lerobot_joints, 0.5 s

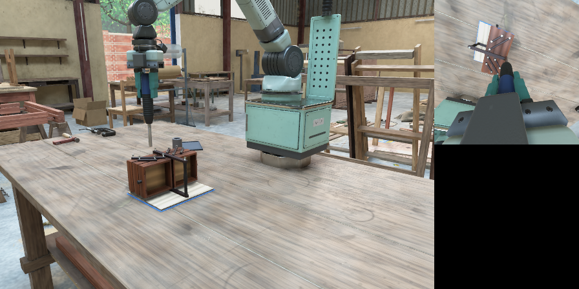R joints 7 34 -10 89 7 57 -50, 512 -152 295, 0 0 -100, 52 -85 0, 31. Camera 1030 668 389, -68 -69 -26, -71 70 -1
{"j1.pos": 6.5, "j2.pos": 34.0, "j3.pos": -10.1, "j4.pos": 89.5, "j5.pos": 6.5, "j6.pos": 57.1, "j7.pos": -50.0, "grip.pos": 33}

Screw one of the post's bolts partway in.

{"j1.pos": 6.4, "j2.pos": 32.8, "j3.pos": -10.1, "j4.pos": 91.8, "j5.pos": 6.4, "j6.pos": 55.9, "j7.pos": -50.1, "grip.pos": 0}
